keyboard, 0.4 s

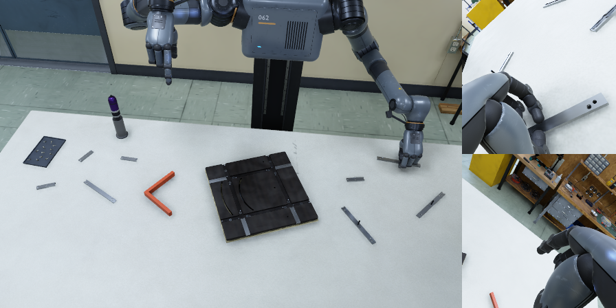R -165 589 874, 0 100 0, -12 0 -99, 71, tips 17 -13 122, 29 105 124, 6 44 75, -13 40 67. L 636 1088 977, 0 100 0, 8 0 100, 2, tips 17 -32 107, 25 -56 109, 6 -44 70, -13 -41 62. Base. Camera 1087, 0 73 69, 100 0 0

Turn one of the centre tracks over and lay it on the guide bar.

R> x18 thumb 0 11 2 index -2 -16 -1 L> r4 x2 thumb 0 0 1 index 0 0 -1
